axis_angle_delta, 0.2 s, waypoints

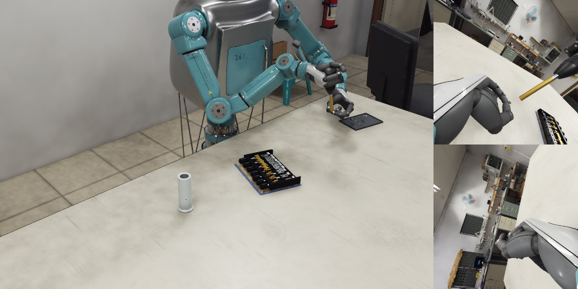R 574 24 317, 74 60 30, 67 -64 -37, 0, tips 36 63 103, 19 34 73, 6 33 71. L 495 86 113, 8 -95 -29, -98 -13 15, 0, tips 18 -41 105, 19 -54 107, 6 -45 63. Base. Camera 1350 -1232 823, -65 58 -48, 67 75 0

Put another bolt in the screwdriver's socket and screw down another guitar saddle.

right position: 0.3 0.7 0.0; rotation: 0.46 0.61 0.65 1.0; thumb: -0.2 0.3 -0.1; index: 0.2 1.0 -1.7; middle: 0.0 1.1 -1.5
left position: 0.1 -0.3 0.4; rotation: 0.02 0.06 -1.00 0.2; thumb: 0.0 -0.6 -0.3; index: 0.1 0.6 -0.4; middle: 0.0 0.1 0.1
